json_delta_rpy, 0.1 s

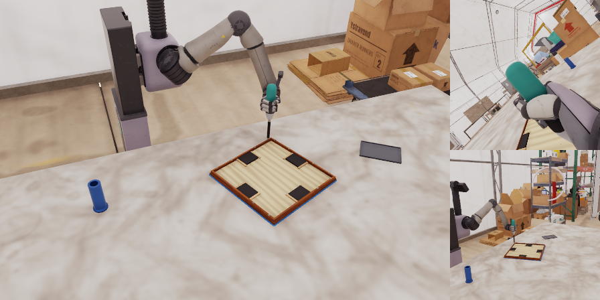R 358 -458 191, 17 -98 12, -98 -16 9, 0, tips 31 50 88, 16 28 64, 4 26 63, -7 23 59. Base. Camera -233 -1495 914, 28 74 -61, 94 -35 0

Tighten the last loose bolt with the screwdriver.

{}
